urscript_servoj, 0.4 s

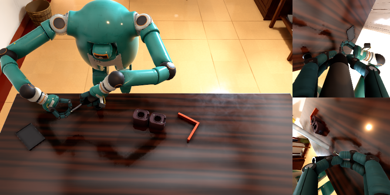R joints 67 69 -46 100 -66 63 -91, 498 -144 883, -1 69 -72, 57 -59 -58, 0, tips 0 -6 128, 12 4 129, -12 4 130. L joints 88 44 -43 93 -80 73 -11, 517 -39 999, -3 -69 -72, 30 -69 66, 24, tips 0 19 145, 12 -19 147, -12 -23 147. Torso joints 426. Base. Camera 1255 255 1935, -64 0 -77, -1 100 1
servoj([1.1665, 1.2011, -0.7955, 1.7392, -1.1550, 1.0980, -1.5870]) # right
rq_move(255) # right
set_thumb([0.000, -0.006, 0.128]) # right
set_index([0.012, 0.004, 0.129]) # right
set_middle([-0.012, 0.004, 0.130]) # right
servoj([1.5314, 0.7611, -0.7495, 1.6175, -1.4044, 1.2818, -0.1969]) # left
rq_move(207) # left
set_thumb([0.000, 0.019, 0.145]) # left
set_index([0.012, -0.019, 0.147]) # left
set_middle([-0.012, -0.023, 0.147]) # left
set_torso([0.426])
set_base([0.000, 0.000, 0.0000])

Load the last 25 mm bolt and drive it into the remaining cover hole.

servoj([1.1791, 1.1945, -0.7968, 1.7299, -1.1463, 1.1163, -1.5809]) # right
set_thumb([0.000, -0.005, 0.128]) # right
set_index([0.012, 0.002, 0.129]) # right
set_middle([-0.012, 0.003, 0.129]) # right
servoj([1.5330, 0.7620, -0.7493, 1.6178, -1.4032, 1.2836, -0.1958]) # left
rq_move(239) # left
set_thumb([0.000, 0.002, 0.137]) # left
set_index([0.012, -0.004, 0.141]) # left
set_middle([-0.012, -0.006, 0.141]) # left
